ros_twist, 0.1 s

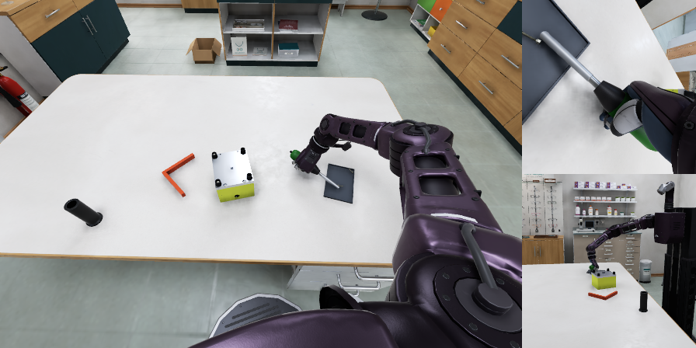R 524 -319 783, 47 -4 -88, -59 72 -35, 0, tips 11 38 99, 17 35 102, 5 27 99, -10 38 102, -24 41 91. Base. Head -18 54. Camera 121 -26 1396, 56 -18 -81, -31 -95 0

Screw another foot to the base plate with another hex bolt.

twist: {linear: {x: 0.012, y: 0.000, z: 0.010}, angular: {x: 0.00, y: 0.00, z: 0.00}}
gripper: {position: 0.000}
thumb: {thumb_x: 0.000, thumb_y: 0.000, thumb_z: 0.000}
index: {index_x: 0.000, index_y: 0.000, index_z: 0.000}
middle: {middle_x: 0.000, middle_y: 0.000, middle_z: 0.000}
ring: {ring_x: 0.000, ring_y: 0.000, ring_z: 0.000}
little: {little_x: 0.000, little_y: 0.000, little_z: 0.000}
cmd_vel: {linear: {x: 0.000, y: 0.000}, angular: {z: 0.00}}
head: {pan: 0.00, tilt: 0.00}
